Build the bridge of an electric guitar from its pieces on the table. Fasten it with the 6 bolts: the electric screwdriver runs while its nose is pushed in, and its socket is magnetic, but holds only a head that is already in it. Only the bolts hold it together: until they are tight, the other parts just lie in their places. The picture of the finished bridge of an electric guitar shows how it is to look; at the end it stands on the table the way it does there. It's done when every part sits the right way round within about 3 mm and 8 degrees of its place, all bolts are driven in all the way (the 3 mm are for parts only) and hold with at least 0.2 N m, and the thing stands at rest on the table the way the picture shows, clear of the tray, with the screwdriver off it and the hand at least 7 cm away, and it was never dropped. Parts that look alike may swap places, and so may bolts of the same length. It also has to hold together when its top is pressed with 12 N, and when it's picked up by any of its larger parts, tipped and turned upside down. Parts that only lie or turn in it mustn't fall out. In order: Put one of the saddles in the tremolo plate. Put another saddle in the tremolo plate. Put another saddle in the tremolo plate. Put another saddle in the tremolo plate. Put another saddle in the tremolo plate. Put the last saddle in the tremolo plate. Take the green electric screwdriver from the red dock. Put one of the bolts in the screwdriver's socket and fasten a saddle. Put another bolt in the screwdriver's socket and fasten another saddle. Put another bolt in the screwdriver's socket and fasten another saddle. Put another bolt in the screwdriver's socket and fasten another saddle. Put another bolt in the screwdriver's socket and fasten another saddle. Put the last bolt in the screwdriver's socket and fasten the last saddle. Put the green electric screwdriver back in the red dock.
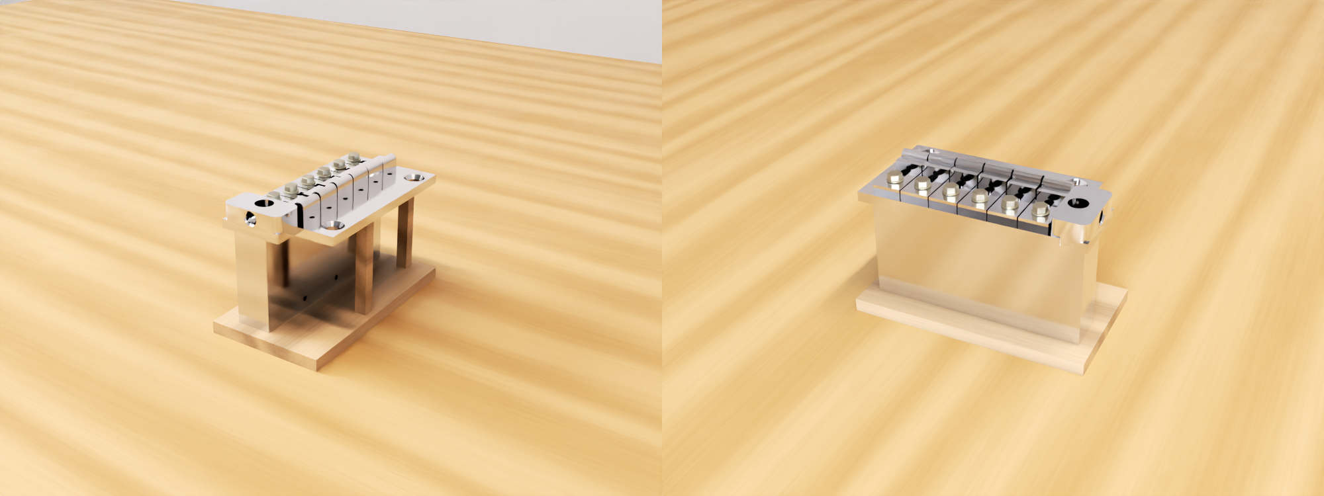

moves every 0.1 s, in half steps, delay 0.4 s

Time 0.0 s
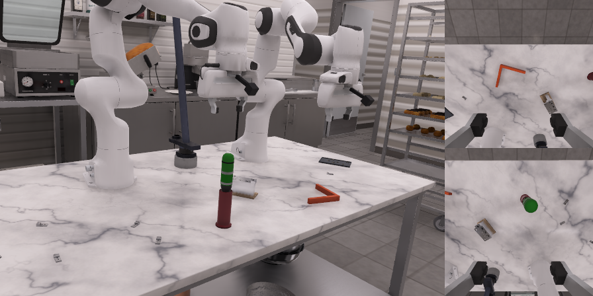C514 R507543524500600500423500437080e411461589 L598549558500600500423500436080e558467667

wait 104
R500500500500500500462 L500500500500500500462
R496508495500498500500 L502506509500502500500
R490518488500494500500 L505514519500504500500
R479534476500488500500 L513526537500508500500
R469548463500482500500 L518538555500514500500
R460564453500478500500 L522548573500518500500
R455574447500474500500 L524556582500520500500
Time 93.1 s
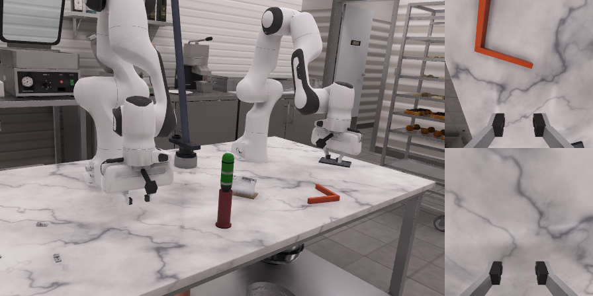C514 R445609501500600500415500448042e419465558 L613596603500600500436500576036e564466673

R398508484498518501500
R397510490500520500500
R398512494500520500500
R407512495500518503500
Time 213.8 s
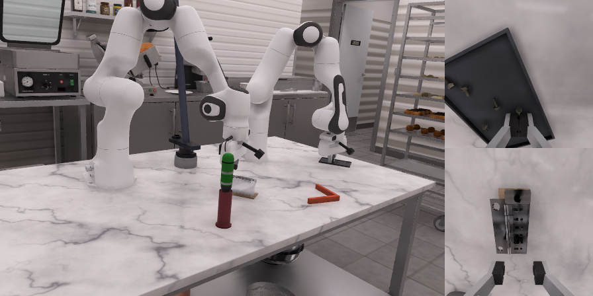C514 R517603576500600500467500406036e440470601 L642625701500600500427500432002e593476688

R549462409500476500500
R532456408500472500500
R511450404499470498500e503498469
R487446404500470497500
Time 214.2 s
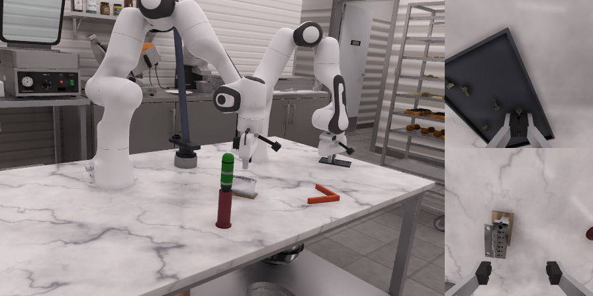C514 R529593560500600500482500402070e444471598 L642625701500600500427500432002e593476687

R467448408502470499500 L500500500
R451448411500470500500
R441452421498470501500
R432452432500470500500
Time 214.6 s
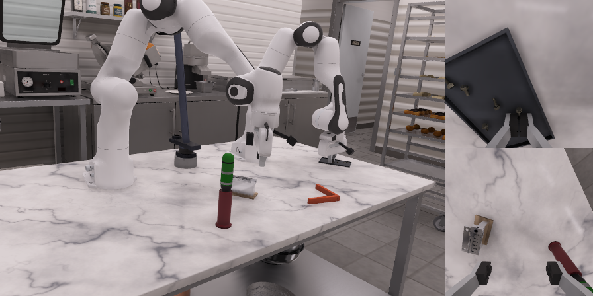C514 R536584540499600500503500400070e448472592 L642625701500600500427500432002e593476687

R431454443500472500500
R436464455500476500500
R443478467498480501500
R458494478498484501500
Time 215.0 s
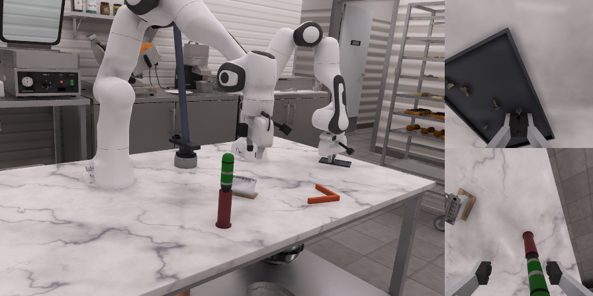C514 R527573522500600500527500404070e439467581 L642625701500600500427500432002e593476688

R474508485500490500500
R488516495
R495514497
R500508500
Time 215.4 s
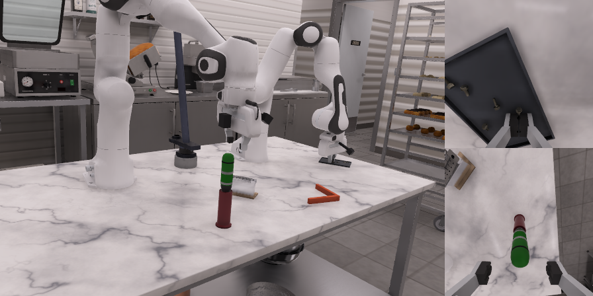C514 R513565511500600500545500411070e423463571 L642625701500600500427500432002e594476687

L500500500
hold
hold
hold
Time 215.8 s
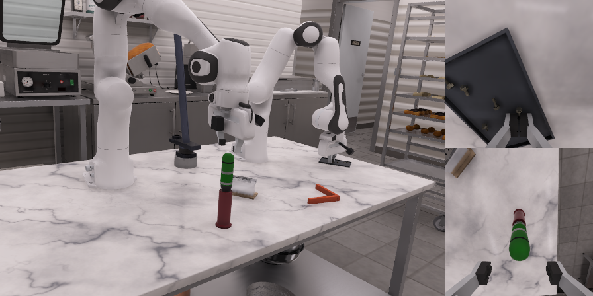C514 R509567509500600500549500413070e421463570 L642625701500600500427500432002e593476687

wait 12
R500504500
R502514499
R502528499
R502540499e551508530
R502546499
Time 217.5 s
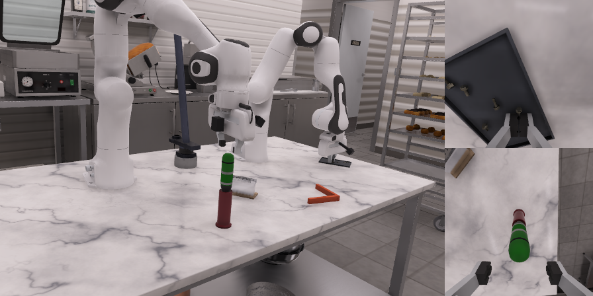C514 R509568509500600500549500413070e422463570 L642625701500600500427500432002e593476687

R500546500
R497540500
R498528501
R499514498
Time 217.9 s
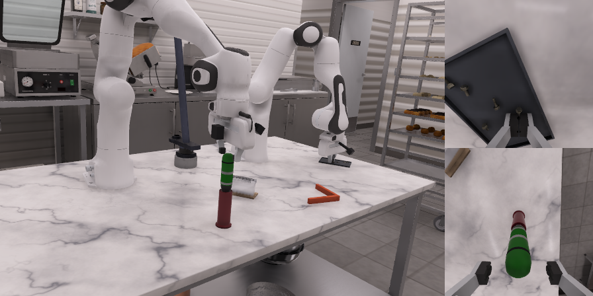C514 R510575509500600500549500413070e432465576 L642625701500600500427500432002e593476687

hold
R500500500
hold
R500500500500500500460
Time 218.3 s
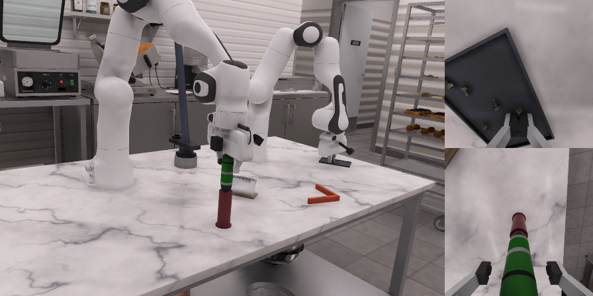C514 R509582509500600500549500413070e437466578 L642625701500600500427500432002e593476687

R500500500500500500460
R500500500500500500460
R500500500500500500460
R500500500500500500460
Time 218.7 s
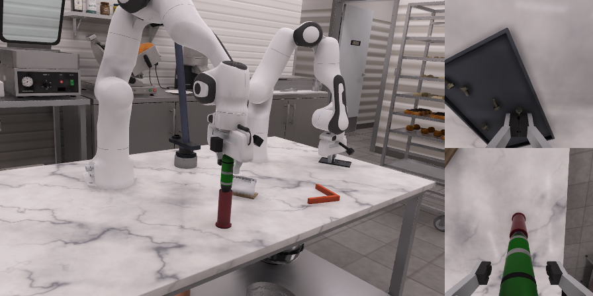C514 R509582509500600500549500413070e438467578 L642625701500600500427500432002e593476687

R500500500500500500465
hold
hold
hold
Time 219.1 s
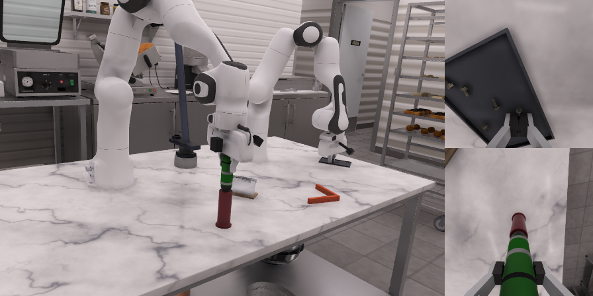C514 R509582509500600500549500413035e438467578 L642625701500600500427500432002e593476687

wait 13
R500496500 L500496500
R500486500 L500484500
R502464499 L499470496498502501500
R502436499 L496458483498506501500
R503416500 L491454461494514500500
R503402500 L487456432490524501500
R501394502 L483466412486530502500
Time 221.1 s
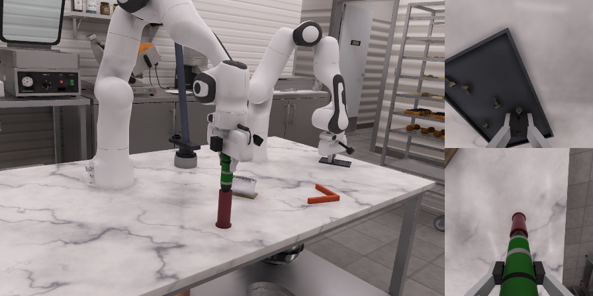C514 R509581509500600500549500413035e437466578 L642623701500600500427500432002e592475687

R500396500 L483474405484532503500
R501408502e446504473 L480482405483532501500
R503426503503502500500 L478486403483534501500
R506446510506508500500 L474490404483534501500
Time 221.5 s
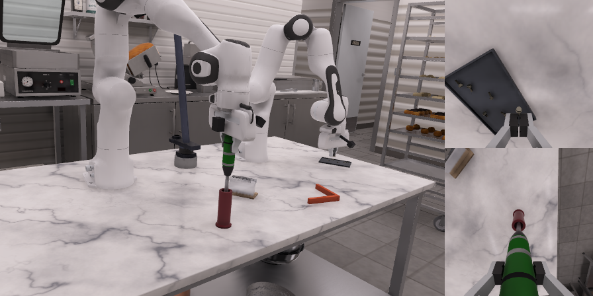C514 R510565509500600500549500413035e420463569 L640614693500600496420497440002e581469688

R514464522509514498500 L470492405484532503500
R521480534512522498500 L463492406484532503500
R526492543516528497500 L454490408483532501500
R530502548516530497500 L445490410483534501500
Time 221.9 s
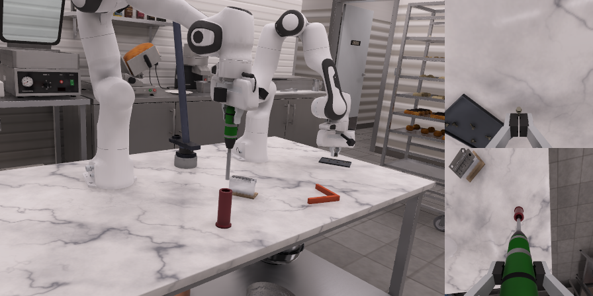C514 R510546509500600501548500412035e406463562 L636610672497599485408491462002e575466687

R530506545517530496500 L439490413483534501500
R530510548517530496500 L436490415484532503500
R530514548517532496500e511500501 L437490419484532503500
R533514548517532496500 L437490422484532503500
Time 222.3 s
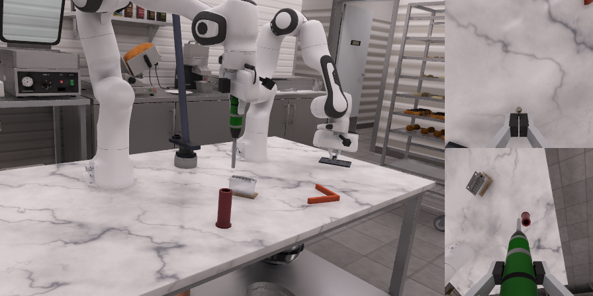C514 R514541516502600509534508406035e407463563 L628608652491596475402487486002e571466683

R533514548519530495500 L437490425483532501500
R532512547519530495500 L437488425483534501500
R529514546517532496500 L437488425484534503500
R529514546517532496500 L437488425484532503500
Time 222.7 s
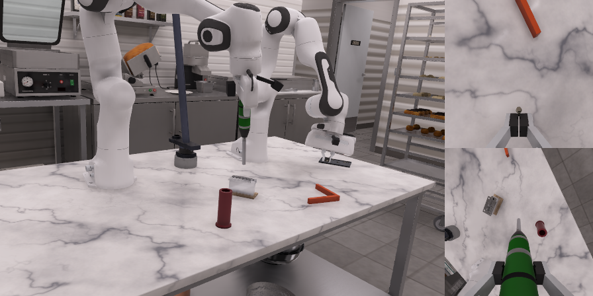C514 R521544528509597522508521403035e411463565 L613606632481592466402486516002e566465680

R532514547517532496500 L435488429484532503500
R530514545517532496500 L434490431484532503500
R532514547519530495500 L436490431483532501500
R532514547519530495500 L440490438484532500500
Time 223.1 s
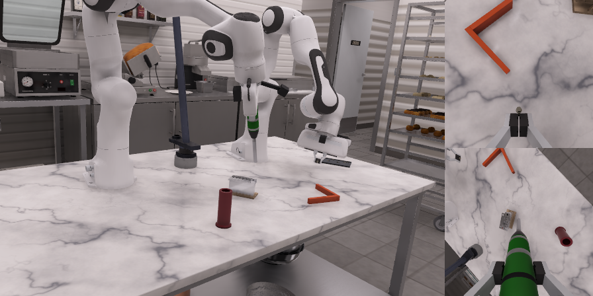C514 R528548538518593531486534407035e414462566 L599603615471588462410488541002e563465677

R531512549517532496500 L446492446486528502500
R532512547517532496500 L454494455488524502500
R532514544516532494500 L466496463491518502500
R530514542515530496500 L475496471493514501500
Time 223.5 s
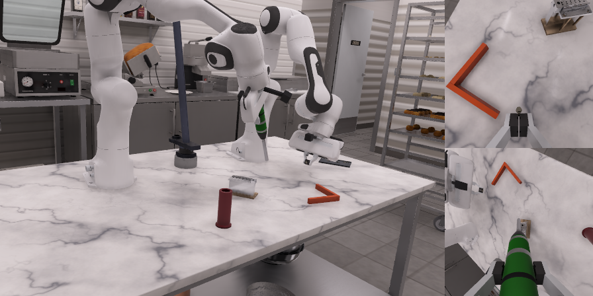C514 R534551547528589537468545417035e416462568 L587601602462583460421493560002e563466674

R525514539515526496500 L482498481496508501500
R523512533513522497500 L491498489497504500500
R520510527510518497500
R518510521506512498500 L500500500
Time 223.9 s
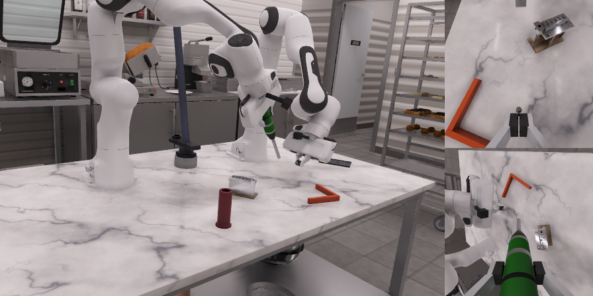C514 R541554557540582540451556433035e419462571 L577600592454580461433498574002e563467670

R513506515504508499500
R508504509
hold
hold
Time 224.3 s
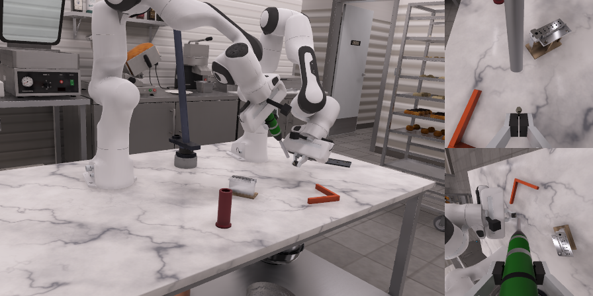C514 R546557564548578540442563448035e424462576 L574600589452579461437500577002e563467669

hold
hold
hold
hold
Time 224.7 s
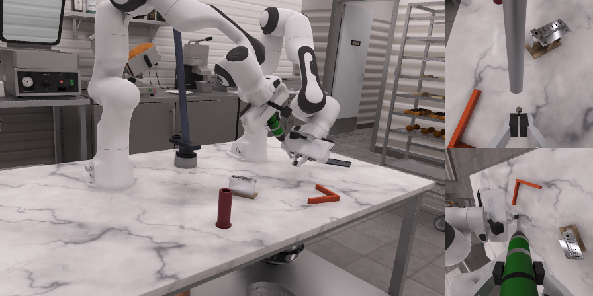C514 R548558567550577540440564452035e426463578 L574600589452579461436500577002e563467669

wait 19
R500498500499498496500 L499498498
R500498500495490494500 L496494495
R498498501491484492500 L494486492
R500498500488484492500 L488480489
R500500500491488492500 L487480488
L488484489
R500498500 L494490492
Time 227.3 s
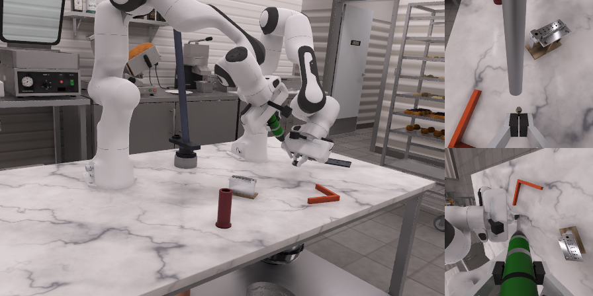C514 R548558567550576540444564448035e426463578 L574599589452579461436500577002e563467669

L497492497
hold
R500498500500498500500 L500498500
hold
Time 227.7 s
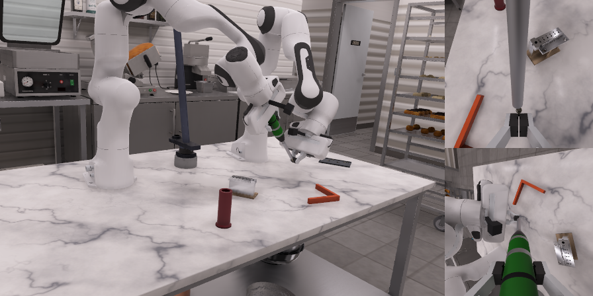C514 R548558567551577540452563440035e426463578 L572595586453579461436500577002e560466671

hold
hold
hold
hold
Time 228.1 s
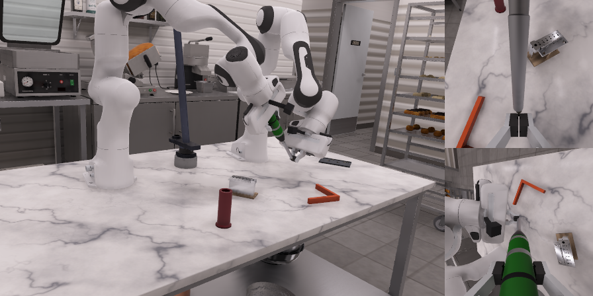C514 R548558567550577540452563440035e426463578 L571594586453579461437500577002e560466671

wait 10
L499498498
hold
L499498498
L499498498
hold
hold
L500498500
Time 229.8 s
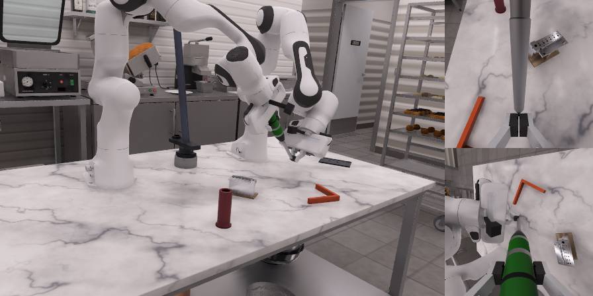C514 R548558567550577540452563439035e426463578 L571594586453579461436500577002e560466671

hold
L499498498
hold
hold
hold
